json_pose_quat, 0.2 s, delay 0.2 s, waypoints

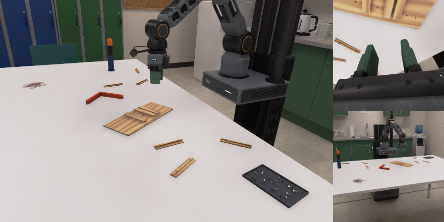R 542 105 174, -1 0 -100, -58 -82 0, 44. Base. Camera 935 990 469, -41 -82 -41, -90 43 3
{"arm": {"position": [0.542, 0.105, 0.174], "rotation": [0.001, -0.953, 0.303, 0.005], "gripper": 0.044}, "base": [0.000, 0.000, 0.000]}

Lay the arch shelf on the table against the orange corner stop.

{"arm": {"position": [0.602, 0.102, 0.098], "rotation": [0.001, -0.901, 0.434, 0.002], "gripper": 0.036}}
